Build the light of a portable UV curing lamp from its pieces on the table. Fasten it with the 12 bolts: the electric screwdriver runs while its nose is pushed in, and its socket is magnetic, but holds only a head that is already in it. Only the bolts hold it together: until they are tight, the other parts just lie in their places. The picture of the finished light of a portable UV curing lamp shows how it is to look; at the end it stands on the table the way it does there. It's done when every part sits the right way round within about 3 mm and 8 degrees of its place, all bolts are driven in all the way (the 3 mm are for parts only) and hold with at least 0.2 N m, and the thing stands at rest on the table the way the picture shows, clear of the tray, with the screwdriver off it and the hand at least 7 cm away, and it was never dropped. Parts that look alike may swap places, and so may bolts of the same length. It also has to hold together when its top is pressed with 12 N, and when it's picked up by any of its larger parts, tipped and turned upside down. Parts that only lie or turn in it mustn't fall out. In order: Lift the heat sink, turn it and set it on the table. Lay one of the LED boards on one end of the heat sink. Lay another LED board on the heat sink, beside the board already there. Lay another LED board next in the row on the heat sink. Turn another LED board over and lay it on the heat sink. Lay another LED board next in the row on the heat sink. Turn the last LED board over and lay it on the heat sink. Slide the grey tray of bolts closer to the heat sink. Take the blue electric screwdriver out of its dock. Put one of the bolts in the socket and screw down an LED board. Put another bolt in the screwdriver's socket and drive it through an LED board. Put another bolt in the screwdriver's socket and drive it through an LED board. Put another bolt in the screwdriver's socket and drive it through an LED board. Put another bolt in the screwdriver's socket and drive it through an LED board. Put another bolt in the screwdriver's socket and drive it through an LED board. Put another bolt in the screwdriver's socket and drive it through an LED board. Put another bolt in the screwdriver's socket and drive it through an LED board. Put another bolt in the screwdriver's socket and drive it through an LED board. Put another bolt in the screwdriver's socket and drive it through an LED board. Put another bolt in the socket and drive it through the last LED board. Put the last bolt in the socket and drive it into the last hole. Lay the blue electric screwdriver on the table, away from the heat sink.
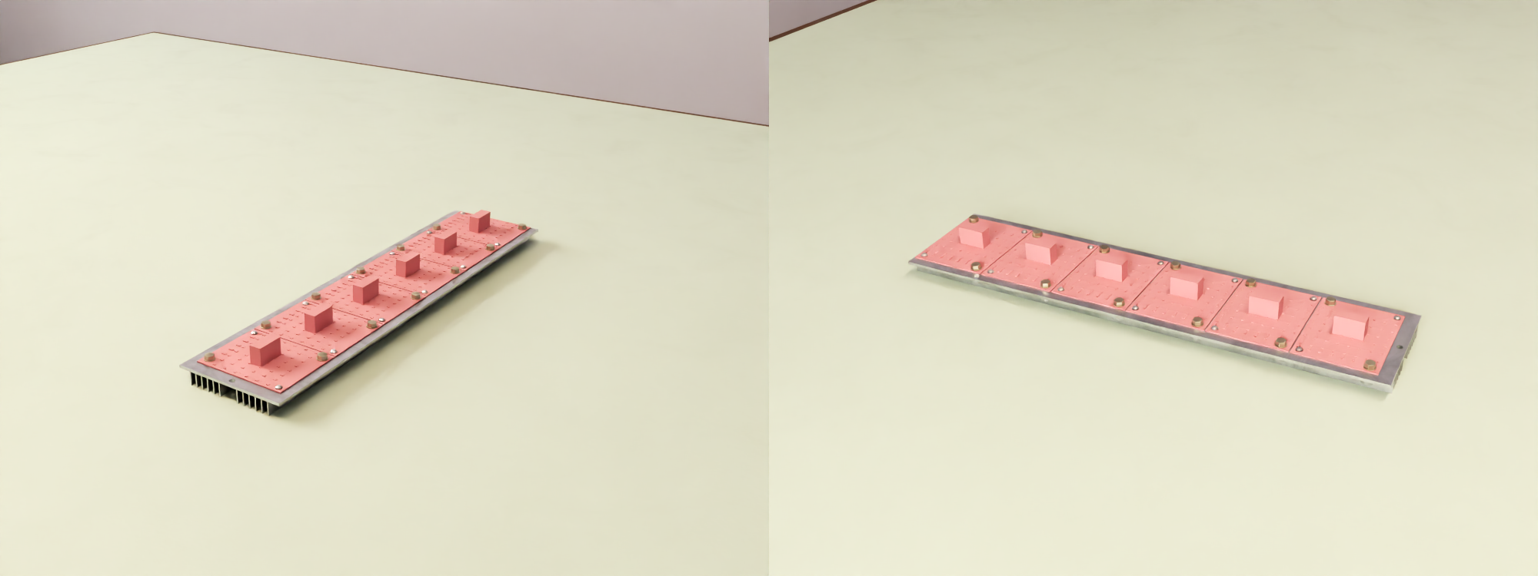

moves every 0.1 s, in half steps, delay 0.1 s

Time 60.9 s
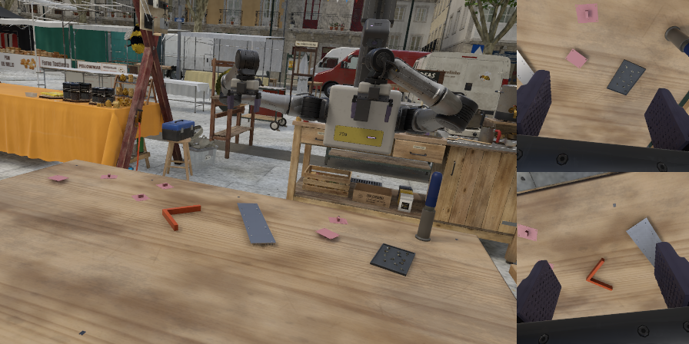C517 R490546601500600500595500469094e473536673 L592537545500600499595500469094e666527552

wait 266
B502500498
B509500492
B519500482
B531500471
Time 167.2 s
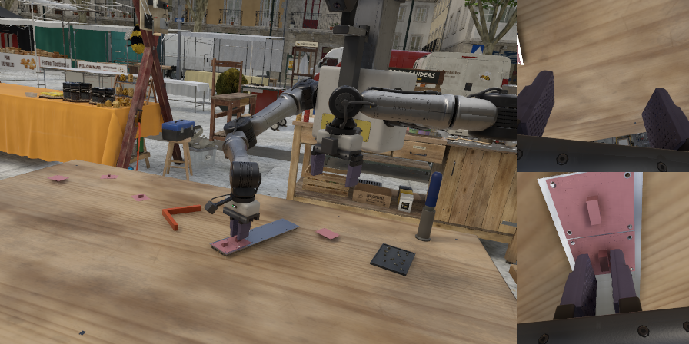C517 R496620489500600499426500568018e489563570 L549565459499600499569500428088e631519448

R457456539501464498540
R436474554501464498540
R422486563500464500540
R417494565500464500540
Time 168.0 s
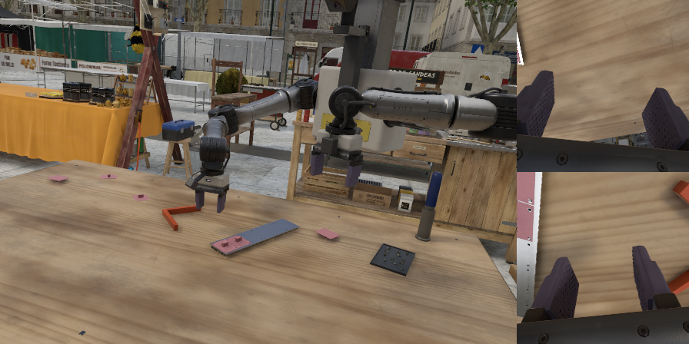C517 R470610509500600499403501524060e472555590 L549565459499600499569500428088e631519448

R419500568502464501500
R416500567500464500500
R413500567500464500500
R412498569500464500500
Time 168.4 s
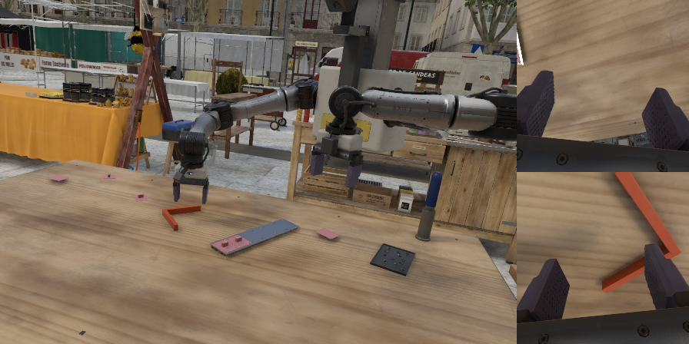C517 R453610522500600499400500498076e466553602 L549565459499600499569500428088e631519448

R414498570500464500500
R417496569500464500500
R418496566500464500500
R417498565500462500500
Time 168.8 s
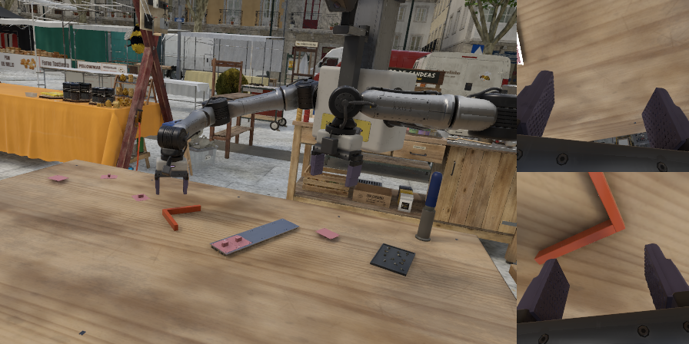C517 R435610537500600499404500472076e463550612 L549565459499600499569500428088e631519448

R418500563500464500500
R424498560502466501500
R433496555502470501500
R450498539500478500500
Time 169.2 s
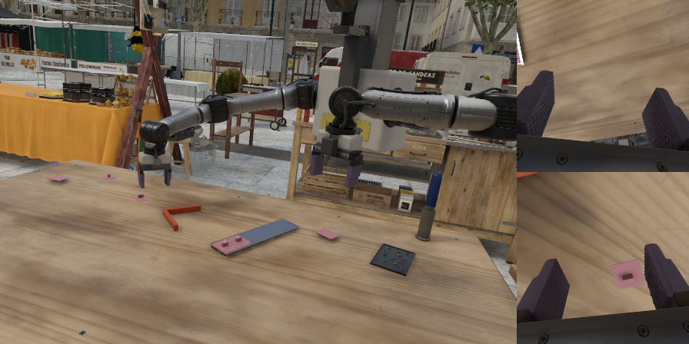C517 R418609550501600500414500448076e462549617 L549565459499600499569500428088e631519448

R469500525500486500500
R488502510
R496500503
hold
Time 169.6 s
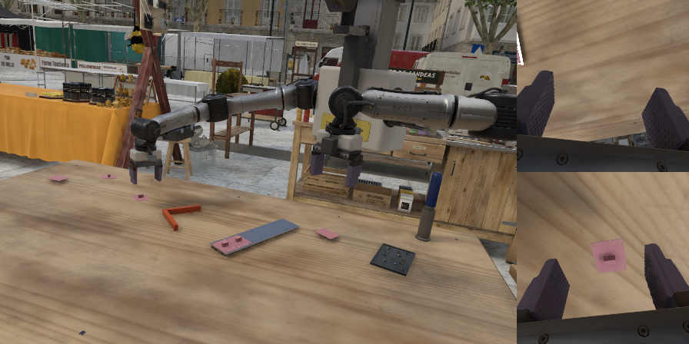C517 R410609556501600500421501439076e462548617 L549565459499600499569500428088e631519448

hold
hold
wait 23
R499502502500500500462
R494510508
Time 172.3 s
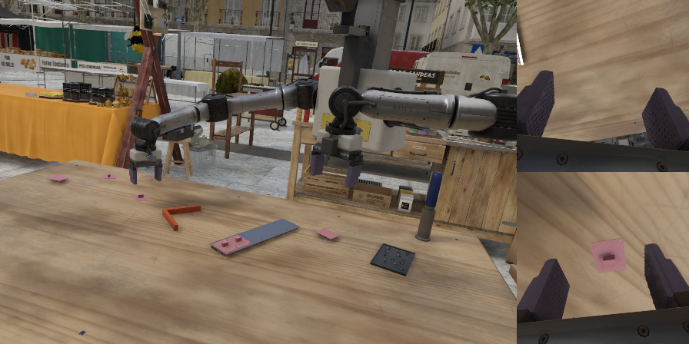C517 R410609556500600500421501439076e462548617 L549565459499600499569500428088e631519448

R486522518
R476536533
R471548543499500502500
R472554540499502502500
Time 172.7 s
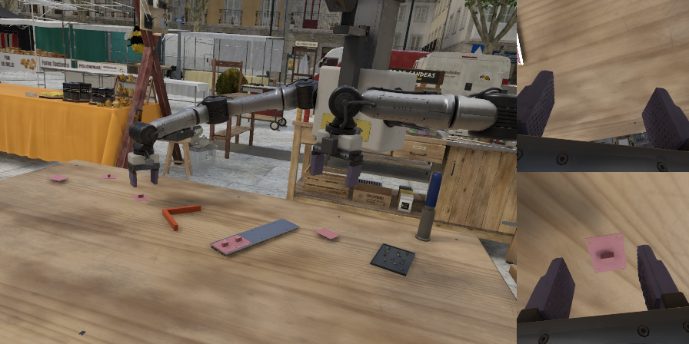C517 R406615560501600500421501439059e462550617 L549565459499600499569500428088e631519448

R482552527
R490544511
R496536503
R498524499
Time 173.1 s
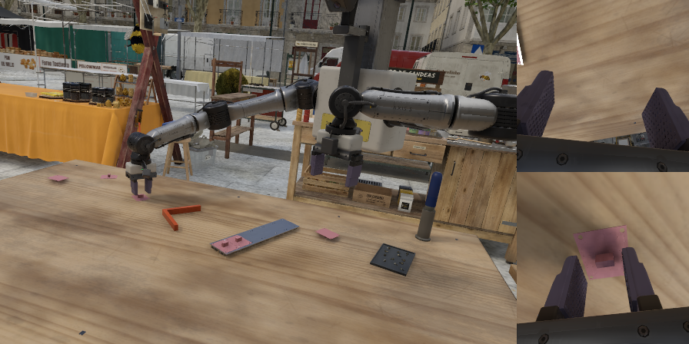C517 R403625565500600500420500440038e464555616 L549565459499600499569500428088e631519448

R499516502
hold
R500502500
R499500497500500500462
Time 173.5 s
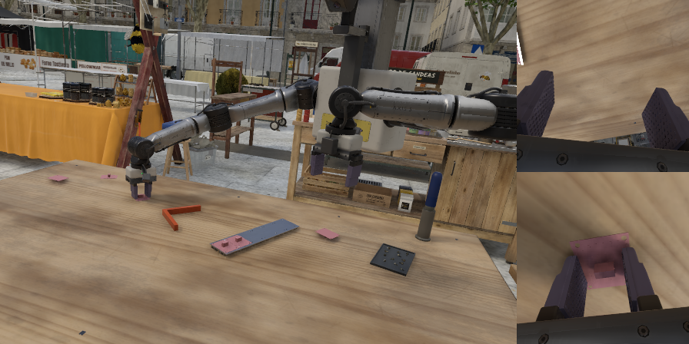C517 R403628565500600500420500440038e465557613 L549565459499600499569500428088e631519448

hold
hold
hold
hold
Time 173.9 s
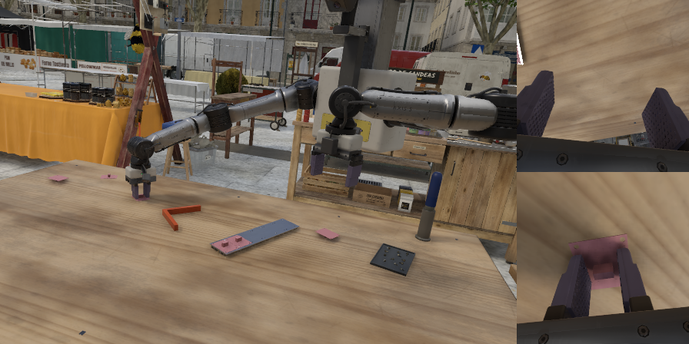C517 R403628565500600500420500440024e465557613 L549565459499600499569500428088e631519448

hold
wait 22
R500496500
R502486501
R500472500
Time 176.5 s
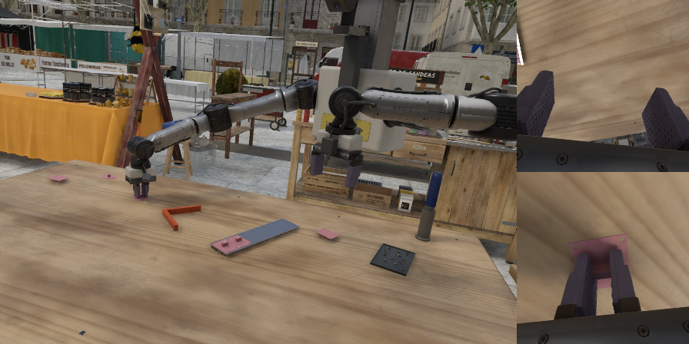C517 R403628565500600500420500440017e465557613 L549565459499600499569500428088e631519448

R500450500500498500500
R506436497
R532442478498498499500
R560460459500498500500
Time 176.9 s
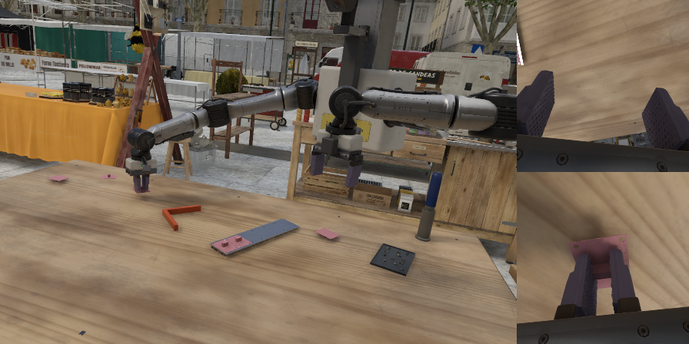C517 R403618565500600500421500439017e463552618 L549565459499600499569500428088e631519448

R581480445500496500500
R590494441500496500500
R590500441
R591500439500498500500
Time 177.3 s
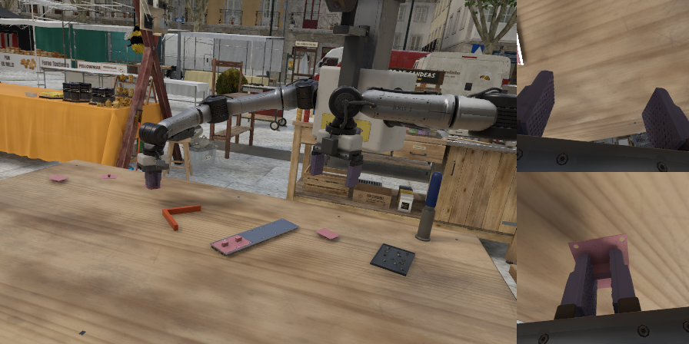C517 R418613555499600499422499437017e462550623 L549565459499600499569500428088e631519448

R591498437501496498500
R591500437
R591500439498496499500
R590500441
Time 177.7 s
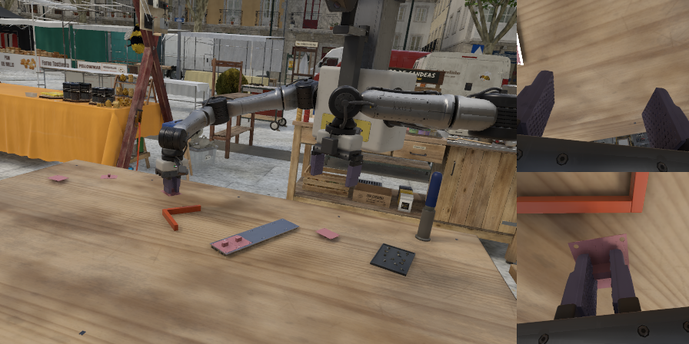C517 R437612542499600500423499436017e462551619 L549565459499600499569500428088e631519448

R590500441500498500500
R588498440500498500500
R589498438500496500500
R586498439
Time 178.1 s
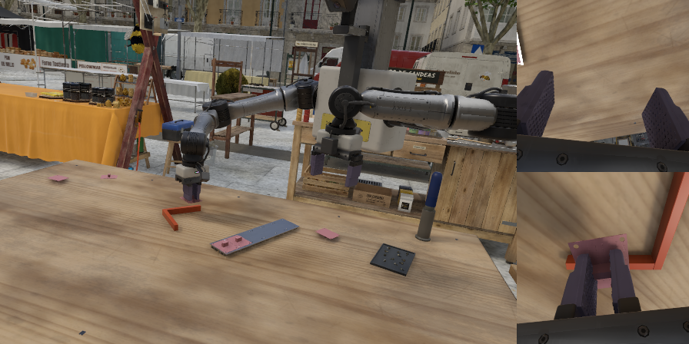C517 R456612530499600499425499434017e464553611 L549565459499600499569500428088e631519448

R587500437500496500500
R588502435
R590504436500498500500
R589504438500498500500
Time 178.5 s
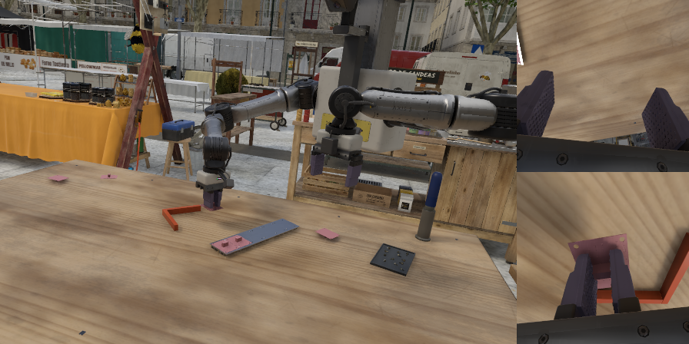C517 R475612517499600499426499432017e468555598 L549565459499600499569500428088e631519448

R590500441500496500500
R589498442500496500500
R588504444
R580514450500498500500
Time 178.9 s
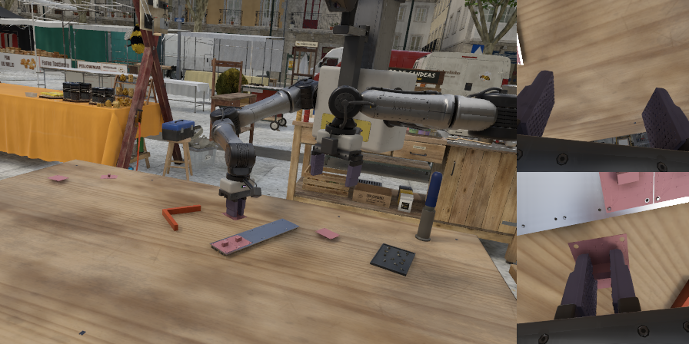C517 R493613505499600500428499431017e476557584 L549565459499600499569500428088e631519448

R551530468
R521542486
R501538498
R499524502
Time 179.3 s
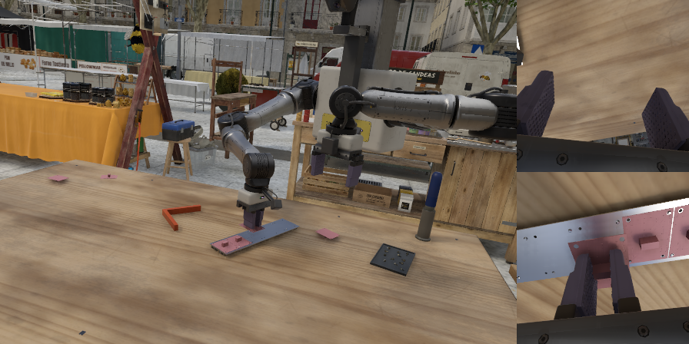C517 R505618497499600500428499430017e483560575 L549565458499600499569500428088e631519448

R500510500
R500504500
hold
hold
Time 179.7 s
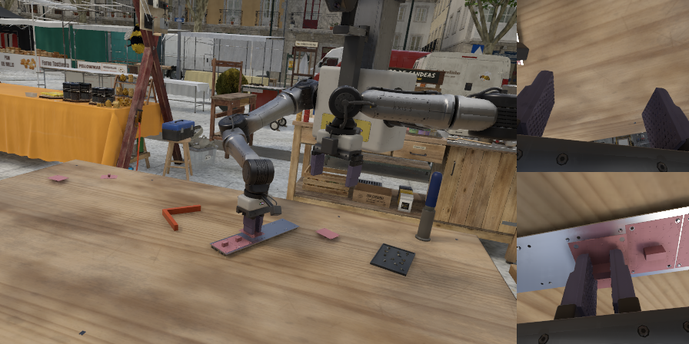C517 R505621497499600500428499430017e484562575 L549565459499600499569500428088e631519448

hold
hold
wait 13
R500504500
R500508500500498500500
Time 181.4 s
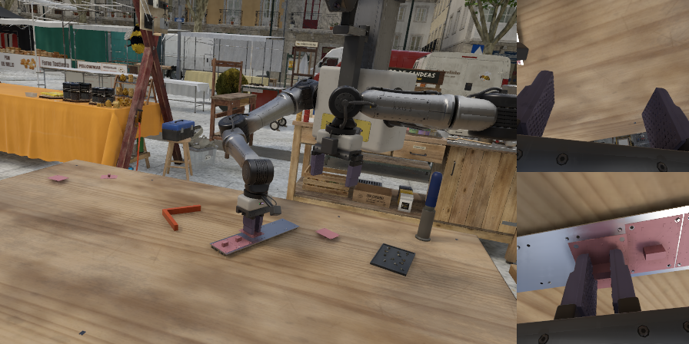C517 R505621497499600500428499430017e484562575 L549565459499600499569500428088e631519448

R500512500
R500514500
R500512500
R500508500
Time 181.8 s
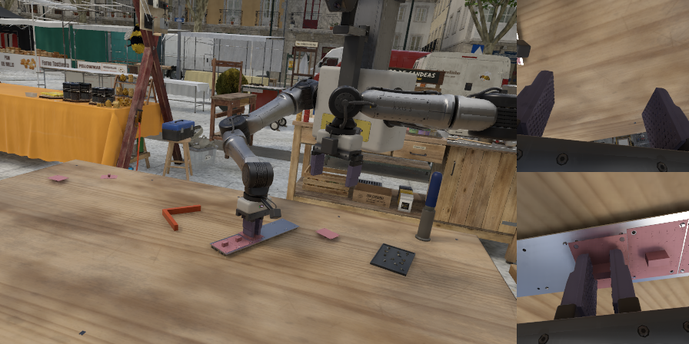C517 R505624497499600500429499430017e484563575 L549565459499600499569500428088e631519448

R501506498
R500506500
hold
hold
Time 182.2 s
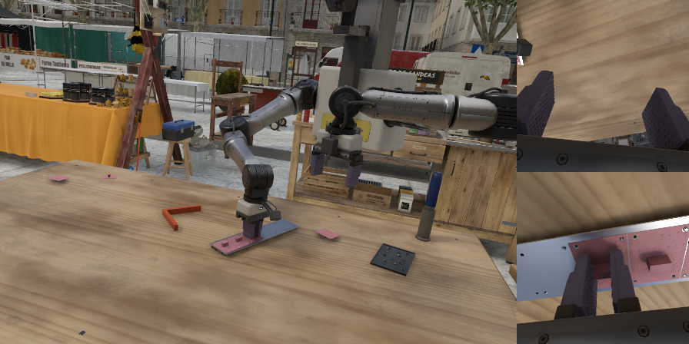C517 R505625497499600500429499430017e485563575 L549565458499600499569500428088e631519448

hold
hold
hold
hold
hold
hold
hold
hold
hold
hold
hold
hold
hold
hold
hold
hold
hold
hold
hold
hold
hold
hold
hold
hold
hold
hold
hold
hold
hold
hold
hold
hold
hold
hold
hold
hold
hold
hold
hold
hold
hold
hold
hold
R498502499
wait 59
R499502502500500500515
R499502502500500500511
hold
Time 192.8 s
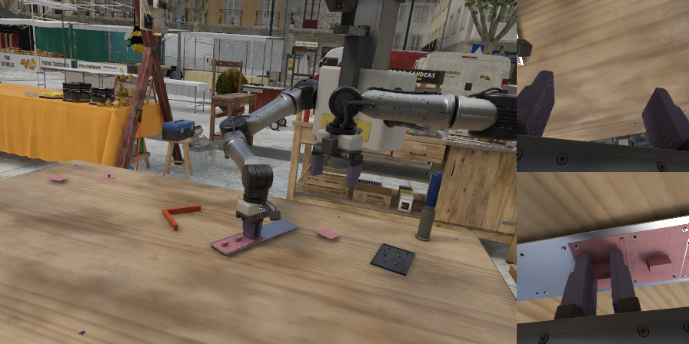C517 R505625497499600500429500430017e485563575 L549565459499600499569500428088e631519448

R500502500
R501500498
hold
R501494498500494500500
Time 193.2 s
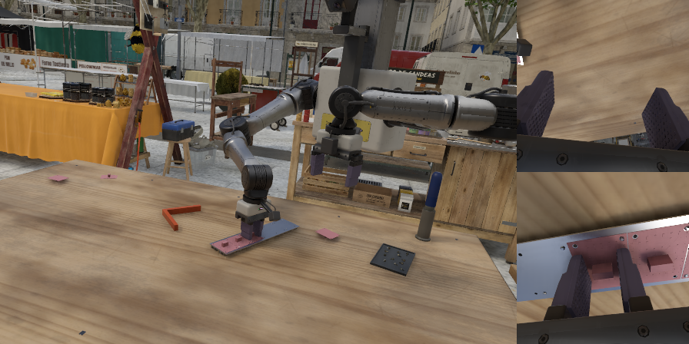C517 R505625497499600500429500430028e485564575 L549565459499600499569500428088e631519448

R500484500500482500500
R502470501500464500500
R502454501500442500500
R505446503502424501540
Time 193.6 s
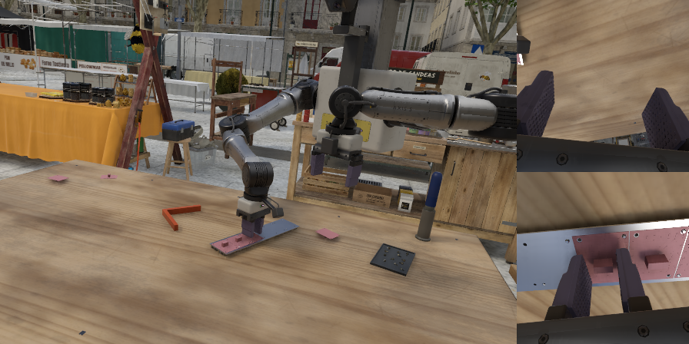C517 R505622497499600500438499421028e484561575 L549565459499600499569500428088e631519448

R514448507502414501540
R528460515503410499540
R545474521501410498540
R556484527501410498540
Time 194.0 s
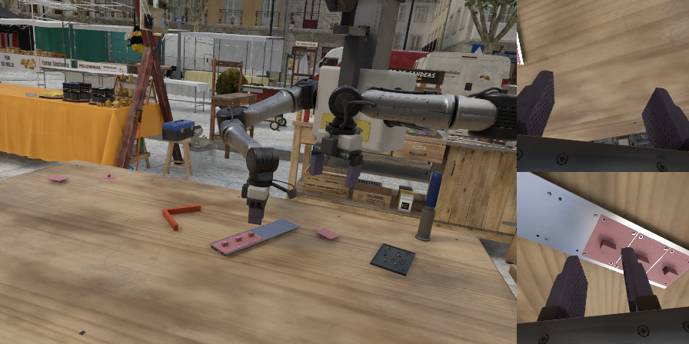C517 R508612499499600500493500400041e481554575 L549565459499600499569500428088e631519448

R562490528501410498540
R564492529502410501535
R566492530500410500500
R567494531501410498500
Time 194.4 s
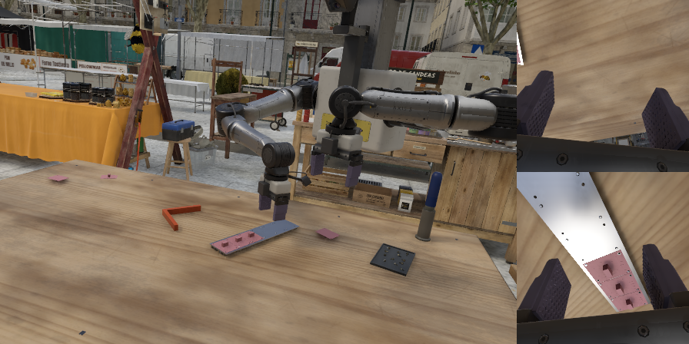C517 R521609505499600500555500417077e480551575 L549565459499600499569500428088e631519448

R566494530503410499500
R566494530502410501500
R566492530501412498500
R567492531501410498500
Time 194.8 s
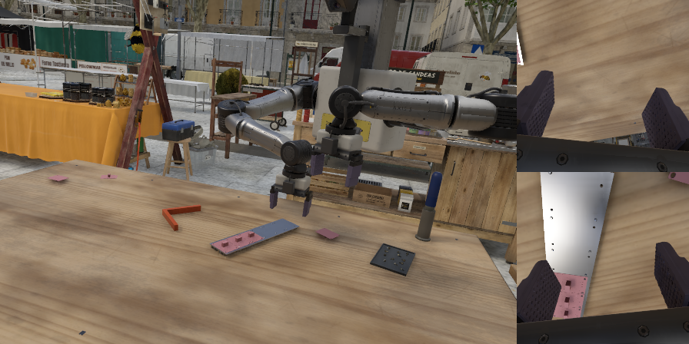C517 R535608511499600500595501467094e481548572 L549565459499600499569500428088e631519448

R567492528501410498500
R565494527500412500500
R562496528500416500500
R554498526500428500500
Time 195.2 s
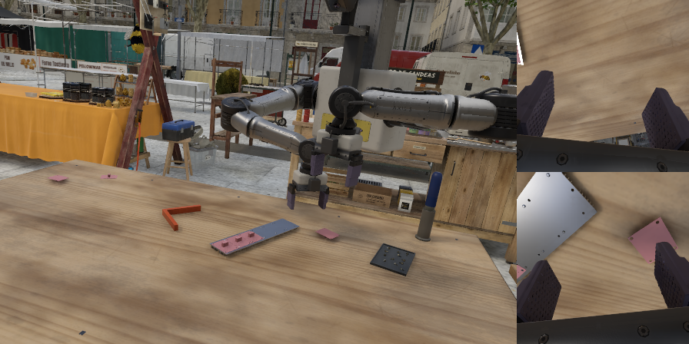C517 R548606518500600499595500531094e484545567 L549565459499600499569500428088e631519448

R539498520500448500500
R521498511501468498500
R507500504
hold
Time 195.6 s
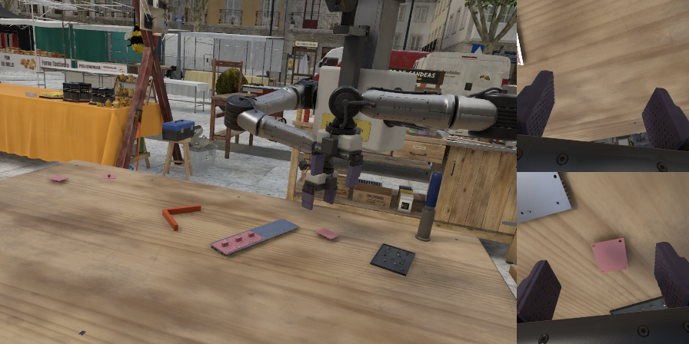C517 R557606522500600499575501566094e488543563 L549565459499600499569500428088e631519448

hold
hold
hold
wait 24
R502502501499500502472
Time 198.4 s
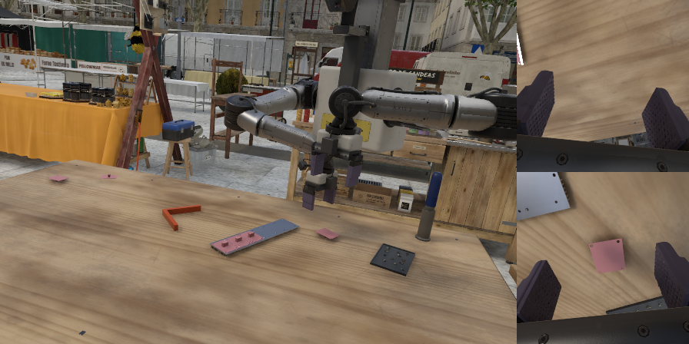C517 R557606522500600500575500567094e488544563 L549565459499600499569500428088e631519448

R505508496
R510516489
R518530478
R525542470502498501500
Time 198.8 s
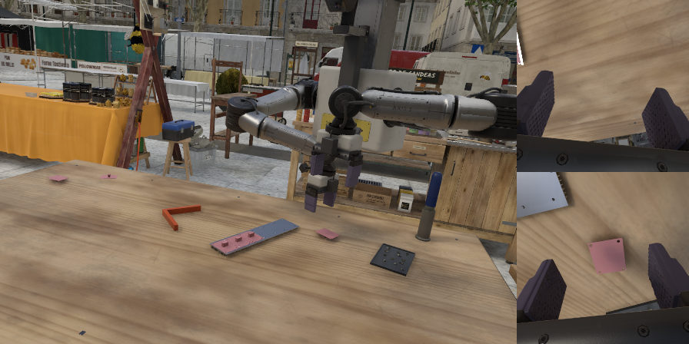C517 R558609521500600499575501567078e489544562 L549565459499600499569500428088e631519448

R528552463
R529558466
R521550477
R511538492
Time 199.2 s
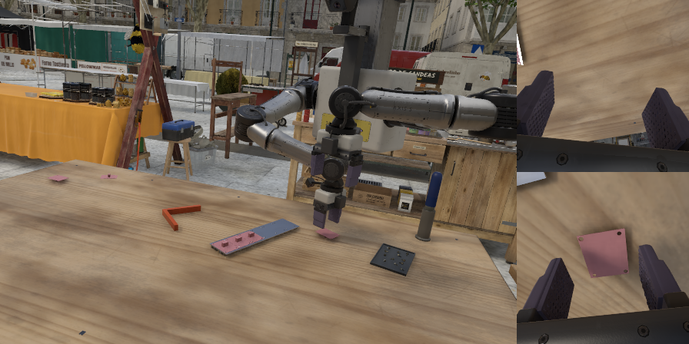C517 R564620514499600500574500567066e497551557 L549565458499600499569500428088e631519448

R501530498
R500526500
R500520500
R500514500
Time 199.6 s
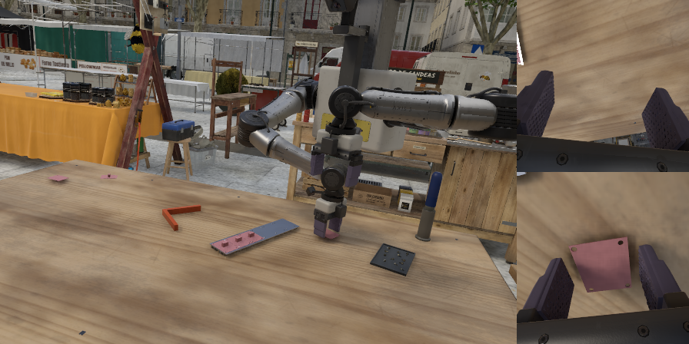C517 R565626513499600500574501567066e500555557 L549565459499600499569500428088e631519448

R500506500
hold
R500500500500500500477
hold
hold
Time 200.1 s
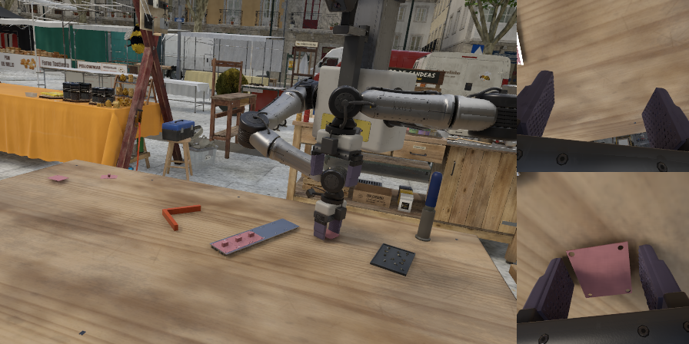C517 R565627513499600500574501567066e500556557 L549565459499600499569500428088e631519448

hold
hold
hold
hold
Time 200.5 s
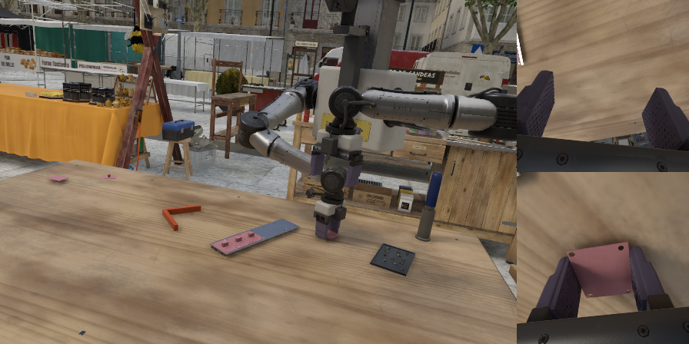C517 R565627513499600500574501567049e500556557 L549565459499600499569500428088e631519448

hold
R500498500500500500490
hold
hold
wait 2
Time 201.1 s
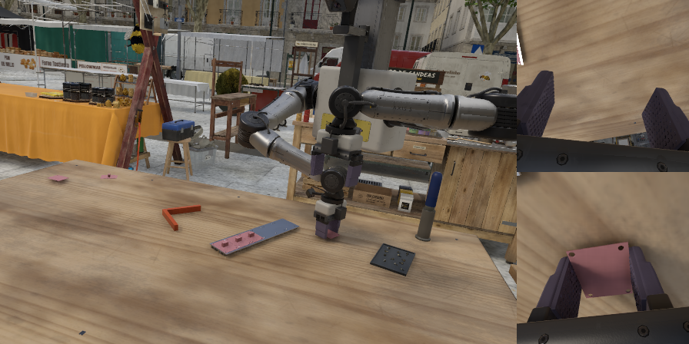C517 R565627513499600500574501567048e500556557 L549565459499600499569500428088e631519448

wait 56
R500500500501502498500 L499498502500500500472
R502490501507506495500e495506504 L494494512501500503500
R501476503514510491500 L488486528499502506500
R501458507524518485500 L479474550498502512500
R501442507534526477500 L469462567495502518500
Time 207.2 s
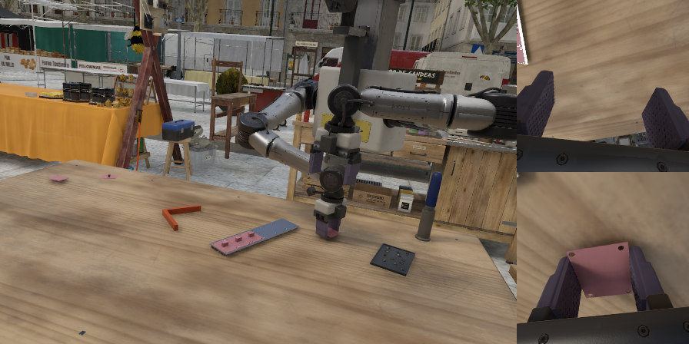C517 R565625514503600505576495564048e499557557 L548564461497600499569501428086e630519448

R496432507543532470500 L463456580496502521500
R489428508546534468500 L459454587496502521500
R477430509545532465500 L456452590498500521500e453470507
R467430507546530463500 L454450593498502521500
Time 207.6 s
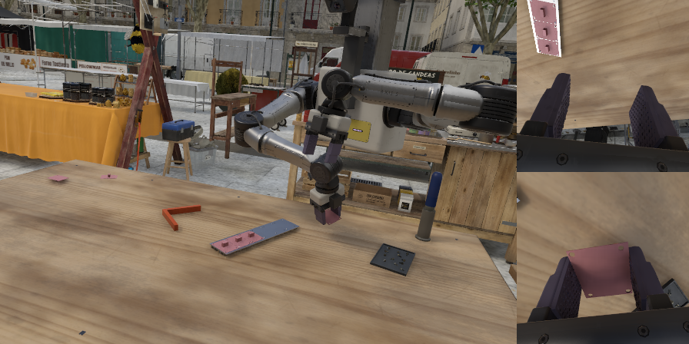C517 R564611515525592529584465541048e496556560 L541555477483598495567508427060e624515448

R460432504545530461500 L454450593495502522500
R456434502546528459500 L456450592495502522500
R455436504543526457500 L460450594496502521500
R457436505541524456500 L463452593496502521500e436458528
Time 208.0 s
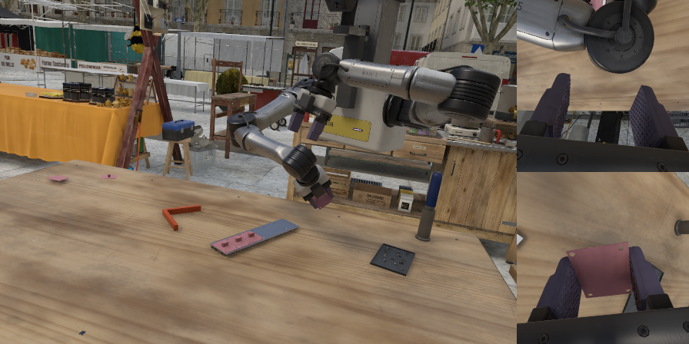C517 R557597516555569547575434507048e491558565 L531544496468594492565516426060e612509451

R457436505539524455500 L464454590496502521500
R456436502539522455500 L469458581496502521500
R456436502536520453500 L477466562499502515500
R454438501534518452500 L483478541499500511500
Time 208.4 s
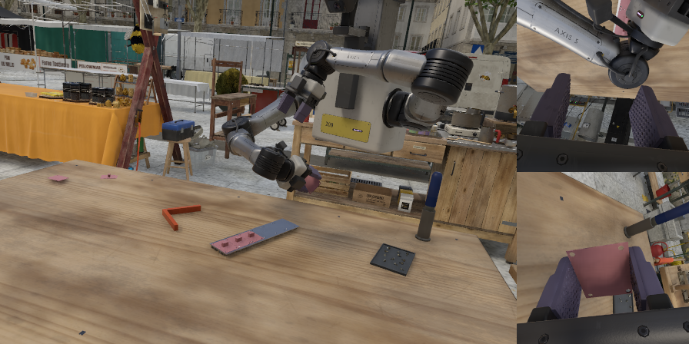C517 R547583516580533550550417475048e488564572 L524534515454588490561523424060e598500457

R454438498532518451500e491526529 L490488520
R450438496530518450500
R449434498528518447500
R449434498526516446500
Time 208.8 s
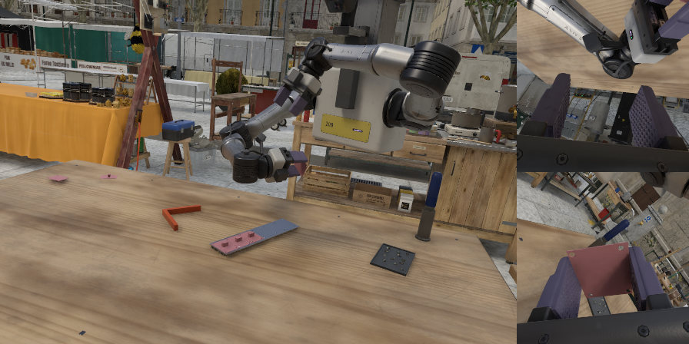C517 R537569516591492542515414451048e486569578 L521531520450586489560525424060e594498460

R449436498524516445500e498530535
R447436497522516444500
R445436498521516443500
R445436498516514443500
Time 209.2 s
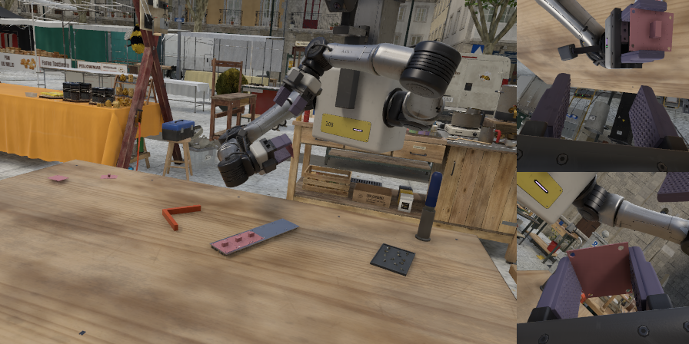C517 R526556515584452526477426437048e485575585 L521531520450586489560525424060e594498460

R446438499513514444500
R449444498510514446500e509532525
R460458499508512459500
R473474500505508473500
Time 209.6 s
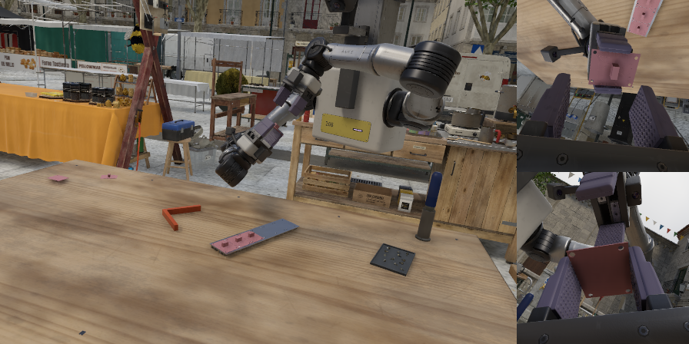C517 R515543515560421513445448435048e487583591 L521532520450586489560525424060e594498460

R487488500503504486500
hold
hold
hold
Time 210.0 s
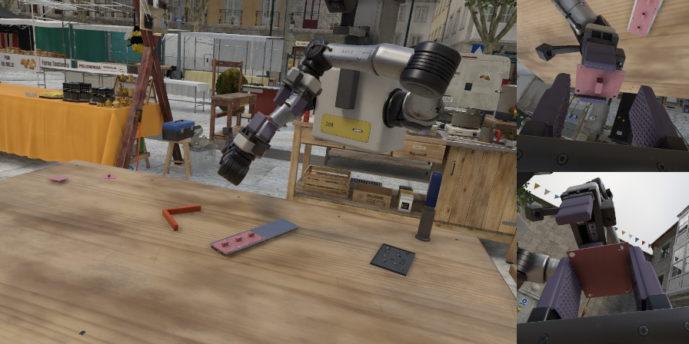C517 R511539515550414508436457436048e488585593 L521531520450586489560525424060e594498460

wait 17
L500500500500500500466
L496502498
L492506494
L480512487502502501500
L469518482
